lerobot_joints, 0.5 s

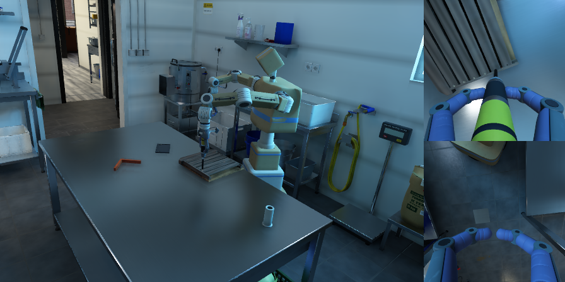R joints 100 72 -112 90 -76 3 88, 341 -520 90, 0 1 -100, 94 35 1, 6, tips 0 -12 130, 0 11 130. L joints 105 20 -135 40 -73 41 34, 516 380 164, -2 -3 -100, -23 97 -2, 24, tips 0 22 130, 0 -19 130. Torso joints 484. Base. Camera 756 2030 894, -16 -92 -37, -99 14 7
{"right_j1.pos": 100.2, "right_j2.pos": 71.9, "right_j3.pos": -112.2, "right_j4.pos": 90.2, "right_j5.pos": -75.6, "right_j6.pos": 2.9, "right_j7.pos": 87.6, "right_grip.pos": 5, "right_thumb_x.pos": 0.0, "right_thumb_y.pos": -11.7, "right_thumb_z.pos": 130.0, "right_index_x.pos": 0.0, "right_index_y.pos": 10.7, "right_index_z.pos": 130.3, "left_j1.pos": 105.3, "left_j2.pos": 19.5, "left_j3.pos": -135.1, "left_j4.pos": 39.8, "left_j5.pos": -73.1, "left_j6.pos": 40.8, "left_j7.pos": 34.1, "left_grip.pos": 19, "left_thumb_x.pos": 0.0, "left_thumb_y.pos": 21.7, "left_thumb_z.pos": 130.1, "left_index_x.pos": 0.0, "left_index_y.pos": -19.3, "left_index_z.pos": 130.4, "t1.pos": 483.7, "forward.pos": 0.0, "left.pos": 0.0, "turn_left.pos": 0.0}

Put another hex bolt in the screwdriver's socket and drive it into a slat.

{"right_j1.pos": 100.2, "right_j2.pos": 71.9, "right_j3.pos": -112.2, "right_j4.pos": 90.3, "right_j5.pos": -75.6, "right_j6.pos": 2.9, "right_j7.pos": 87.6, "right_grip.pos": 5, "right_thumb_x.pos": 0.0, "right_thumb_y.pos": -11.5, "right_thumb_z.pos": 129.5, "right_index_x.pos": 0.0, "right_index_y.pos": 11.0, "right_index_z.pos": 130.4, "left_j1.pos": 105.7, "left_j2.pos": 20.3, "left_j3.pos": -133.8, "left_j4.pos": 41.3, "left_j5.pos": -73.6, "left_j6.pos": 39.3, "left_j7.pos": 34.4, "left_grip.pos": 8, "left_thumb_x.pos": 0.0, "left_thumb_y.pos": 2.1, "left_thumb_z.pos": 117.3, "left_index_x.pos": 0.0, "left_index_y.pos": 11.3, "left_index_z.pos": 108.5, "t1.pos": 483.7, "forward.pos": 0.0, "left.pos": 0.0, "turn_left.pos": 0.0}
